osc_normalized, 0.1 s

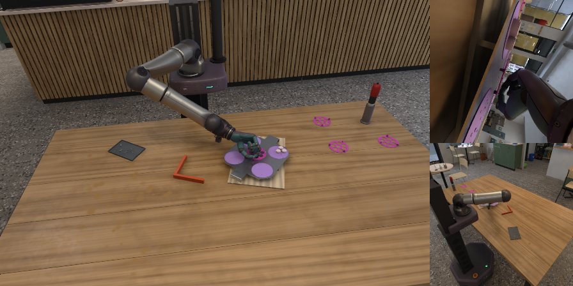R 540 236 43, 86 26 -44, -28 96 1, 0, tips 17 39 106, 19 51 108, 6 43 72, -9 40 64, -21 39 58. Base. Camera 1452 13 877, -78 5 -62, 10 99 -4

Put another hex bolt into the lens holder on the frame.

[0.000, 0.000, 0.000, 0.000, 0.000, 0.000, 1.00, 0.000, -0.019, 0.006, -0.001, 0.018, 0.004, 0.000, 0.000, 0.000, 0.000, 0.000, 0.000, 0.000, 0.000, 0.000, 0.000, 0.000, 0.000]
